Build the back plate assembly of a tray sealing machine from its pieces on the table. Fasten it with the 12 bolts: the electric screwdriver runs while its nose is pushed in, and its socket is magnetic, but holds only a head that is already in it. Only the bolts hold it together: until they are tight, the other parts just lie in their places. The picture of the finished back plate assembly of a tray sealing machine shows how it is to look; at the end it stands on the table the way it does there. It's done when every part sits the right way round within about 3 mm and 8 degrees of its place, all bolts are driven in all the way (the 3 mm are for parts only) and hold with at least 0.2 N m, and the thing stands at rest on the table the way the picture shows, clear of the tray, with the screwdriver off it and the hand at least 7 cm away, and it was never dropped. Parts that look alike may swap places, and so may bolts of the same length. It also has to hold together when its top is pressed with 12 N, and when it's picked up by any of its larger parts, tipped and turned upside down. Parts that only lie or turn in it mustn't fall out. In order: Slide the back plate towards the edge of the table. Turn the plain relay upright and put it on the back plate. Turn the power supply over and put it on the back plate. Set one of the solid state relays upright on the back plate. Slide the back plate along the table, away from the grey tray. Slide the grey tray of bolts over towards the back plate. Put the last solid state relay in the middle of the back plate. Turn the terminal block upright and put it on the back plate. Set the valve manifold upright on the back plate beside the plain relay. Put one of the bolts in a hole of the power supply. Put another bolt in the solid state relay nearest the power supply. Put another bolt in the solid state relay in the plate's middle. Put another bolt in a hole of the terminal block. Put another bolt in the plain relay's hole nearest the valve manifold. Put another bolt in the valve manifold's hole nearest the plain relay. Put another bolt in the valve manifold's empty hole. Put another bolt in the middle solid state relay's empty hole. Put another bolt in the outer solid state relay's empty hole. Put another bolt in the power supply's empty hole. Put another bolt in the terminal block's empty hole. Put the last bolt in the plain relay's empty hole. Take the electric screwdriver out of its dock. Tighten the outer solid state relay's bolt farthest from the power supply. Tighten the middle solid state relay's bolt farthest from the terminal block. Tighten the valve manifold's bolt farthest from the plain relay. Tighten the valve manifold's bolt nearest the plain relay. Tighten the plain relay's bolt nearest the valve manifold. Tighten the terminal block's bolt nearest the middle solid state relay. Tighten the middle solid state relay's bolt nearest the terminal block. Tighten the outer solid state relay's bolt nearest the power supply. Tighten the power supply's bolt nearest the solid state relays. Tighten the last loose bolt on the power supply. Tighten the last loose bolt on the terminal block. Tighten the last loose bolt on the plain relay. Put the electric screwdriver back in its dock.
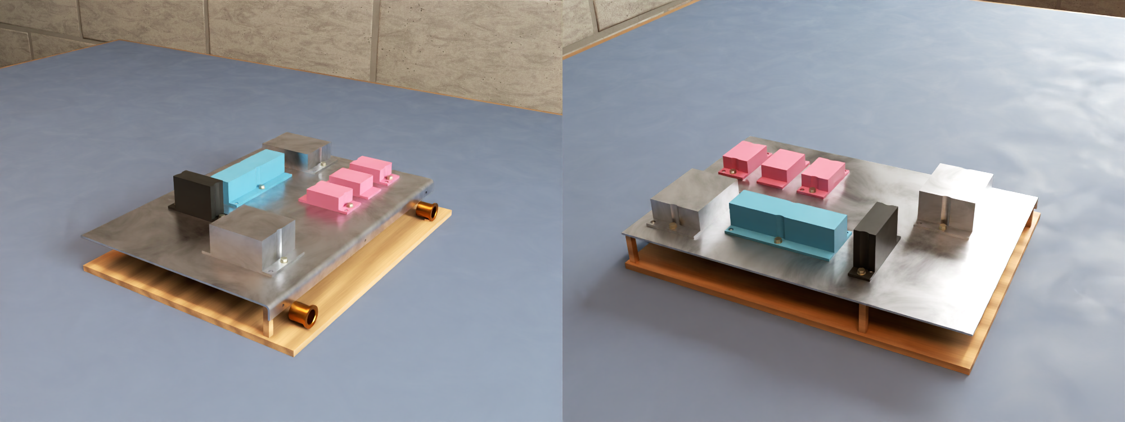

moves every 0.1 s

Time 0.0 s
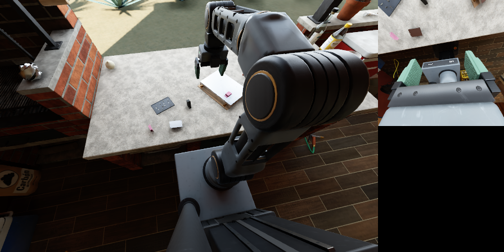C563 R521596361500600500598500519094e535534278 E490562

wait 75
E499500
E486493
E459479
E425461
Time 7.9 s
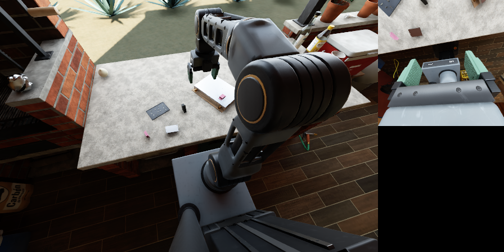C560 R509597361500600500596500528094e530535280 E484560

E397447
E384441
E390444
E415457
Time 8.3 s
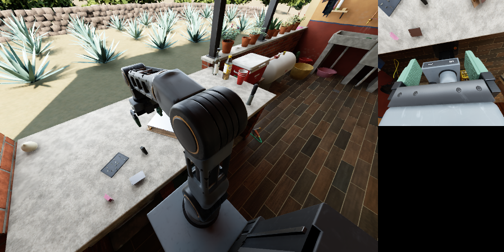C548 R455601351500600500576500565094e508539285 E460547

E449474
hold
hold
hold
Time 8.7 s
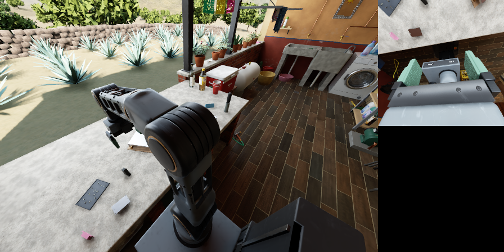C542 R435603340500600500564500577094e498541285 E450542

hold
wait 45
R500503500
R500510500e500510500
R500518500e500520500
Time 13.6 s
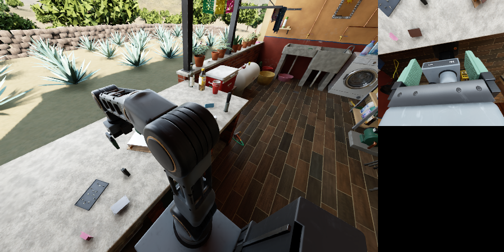C542 R435604340500600500564500577094e498541285 E450542

R500522500e500525500
R500522500e500524500
R500519500e500520500
R500512500
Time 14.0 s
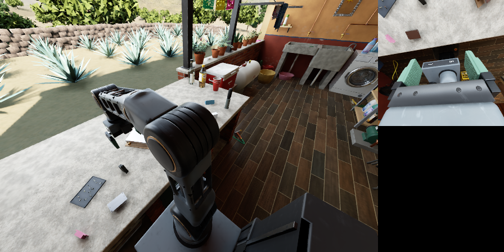C542 R435603340500600500564500577094e498541285 E450542

hold
hold
hold
R500500500
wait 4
R500498500
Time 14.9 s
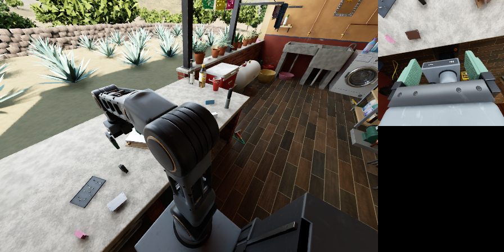C542 R435604340500600500564500577094e498541285 E450542

R500496501
R501497504500502500500
R501499508500504500482
R502504515500506500500
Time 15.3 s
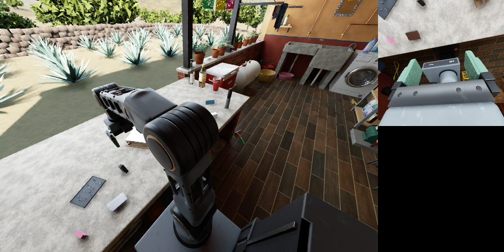C542 R435603342500600500566500575094e497541285 E450542

R503511523500510500500
R503519529500513500500
R504524532500514500500
R504526533501515500500
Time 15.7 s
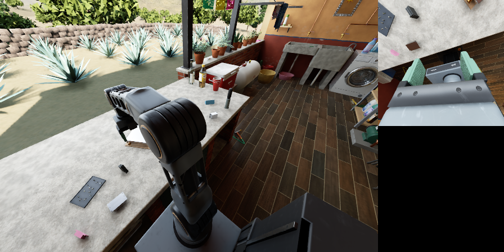C542 R436610353500600499578501563076e492543292 E450542

R504526534501515500500
R504527535500515500500
R505528535500515500500
R505528534501515500500
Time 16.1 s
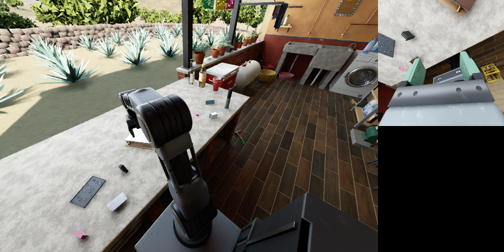C542 R438622368500600499590500543076e486547303 E450542

R505529533501514500500
R504531532501514500500
R504532531501514500500
R504531531500513500500
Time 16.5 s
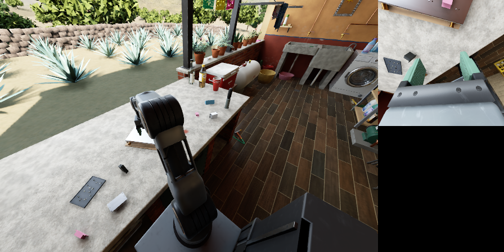C542 R440633381500600499597500525076e481554316 E450542

R504531531500513500500
R504531531501513500500
R504531530501513500500
R503531529501513500500
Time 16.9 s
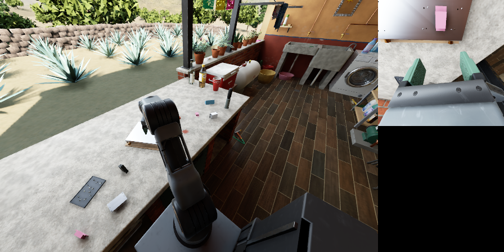C542 R442648396500600499600500503076e478564328 E450542

R502531529501513500500
R503528525500511501500
R503525519500508501500
R502518512501505500500
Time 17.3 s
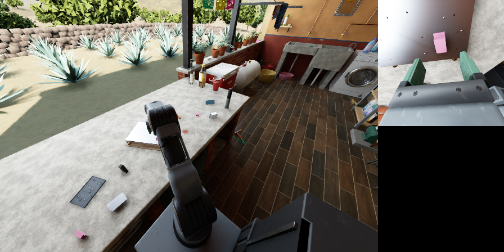C542 R443661406500600499599500487076e476575337 E450542

R500511507501503500500
R500505503
hold
hold
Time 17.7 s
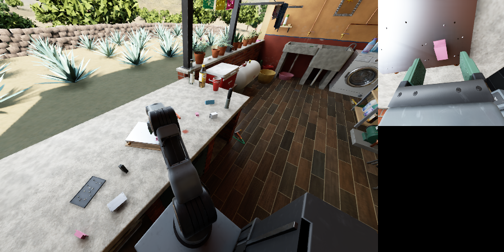C542 R443664408500600500599500484076e476578339 E450542

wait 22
R500500500500500500468
R500502500
R500506500
R500512500
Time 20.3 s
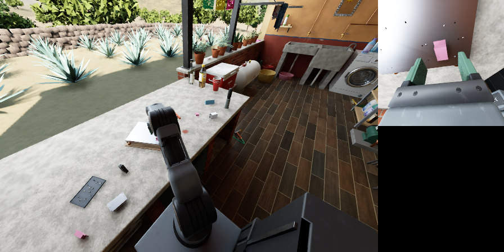C542 R443665408500600500599500484065e476578339 E450542

R500516500
R500517500
R501517500
R501513499
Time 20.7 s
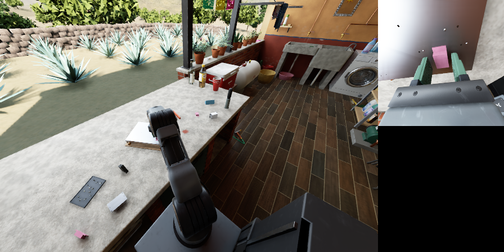C542 R443672408500600500599500484044e475581341 E450542

R500508500
hold
hold
R500499499500500500460
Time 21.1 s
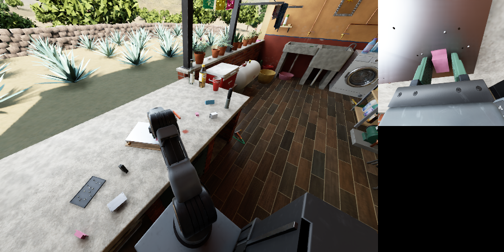C542 R443675408500600500599500484044e475582342 E450542

R500500499500500500460
R500500500500500500460
hold
R500500500500500500460
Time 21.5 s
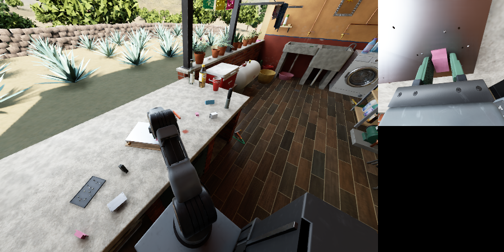C542 R443674408500600500599500484034e475582342 E450542

R500500500500500500467
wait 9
R500500500
R501500499
R503500497
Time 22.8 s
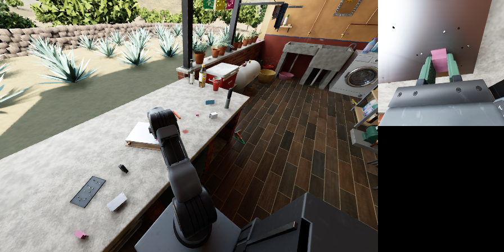C542 R443674408500600500599500485028e475582341 E450542

R507500494500502500500
R511500491
R514500489500503499500
R516500487500504500500
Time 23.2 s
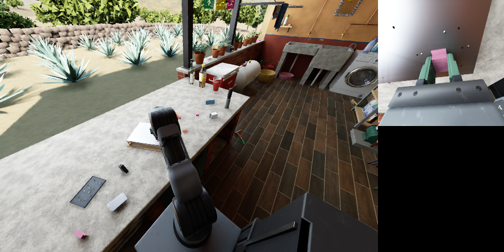C542 R446674405500600500598500483028e476579340 E450542

R520500484500505500500
R523500481499505499500
R524500480499506500500
R524500480499506500500
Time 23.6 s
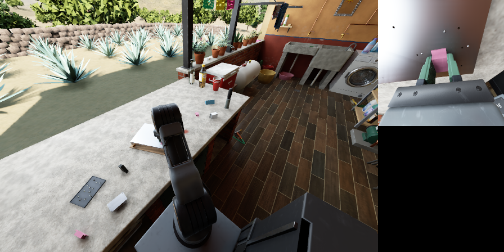C542 R455674398500600500597500476028e481572337 E450542

R524500480499506500500
R524500480499506499500
R524500480499507499500
R524500480499506500500
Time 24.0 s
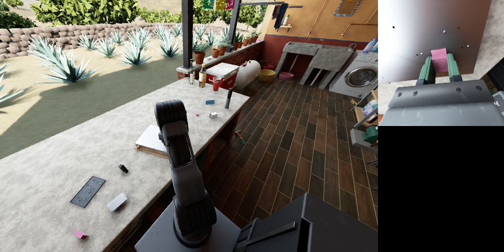C542 R465674390500600500595500468028e485565333 E450542

R523500481500506500500
R521500482500506500500
R519500483499506500500
R517500485499505500500
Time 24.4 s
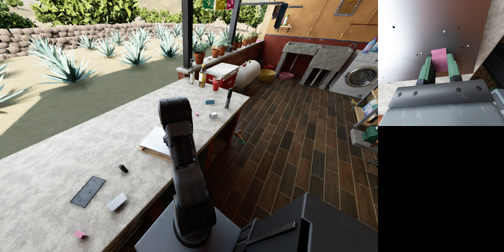C542 R473674383500600500593500462028e489561329 E450542

R514500488499504500500
R511500490500503500500
R508500492500502500500
R506500495500502500500
